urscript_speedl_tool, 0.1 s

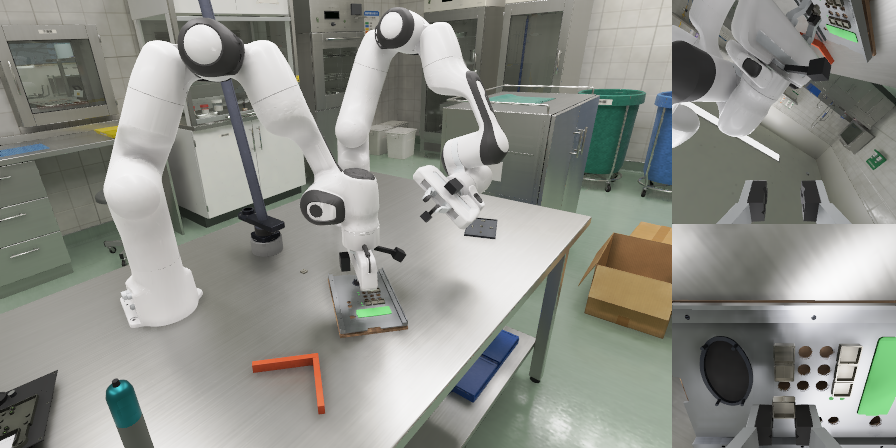R 37 541 853, 0 100 0, 13 0 -99, 15. L 229 385 966, -69 0 -72, 58 59 -56, 25. Camera 585, -2 41 91, 100 5 0

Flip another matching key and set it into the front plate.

speedl(in_tool([0.000, 0.000, 0.000, 0.00, 0.00, 0.00]), a=5) # right
rq_move(254) # right
speedl(in_tool([-0.001, 0.000, -0.006, -0.01, 0.01, 0.02]), a=5) # left
rq_move(176) # left
